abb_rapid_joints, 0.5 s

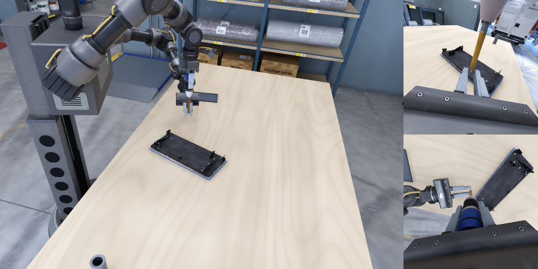R joints 136 -6 -129 98 -39 39 7, 482 -1 1022, 0 0 -100, 17 -99 0, 35. L joints 74 38 -111 103 6 19 -116, 482 10 865, 0 -97 -23, -100 0 0, 14. Torso joints 668. Base. Camera 402 -1124 1575, 11 80 -59, 99 -9 6
T_ROB_R: MoveAbsJ [136.2,-6.2,-129.1,98.5,-39.3,39.4,6.8], vmax, fine, tool0;
T_ROB_R: g_MoveTo 35.5;
T_ROB_L: MoveAbsJ [73.6,37.6,-111.1,103.4,5.5,19.5,-116.5], vmax, fine, tool0;
T_ROB_L: g_MoveTo 13.9;
Set_torso [667.5];
Set_base [0.0,0.0,0.0];

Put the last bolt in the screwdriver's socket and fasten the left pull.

T_ROB_R: MoveAbsJ [137.4,-5.3,-128.6,99.6,-39.6,39.9,6.9], vmax, fine, tool0;
T_ROB_R: g_MoveTo 25.5;
T_ROB_L: MoveAbsJ [74.1,39.8,-111.3,104.2,5.2,20.8,-116.8], vmax, fine, tool0;
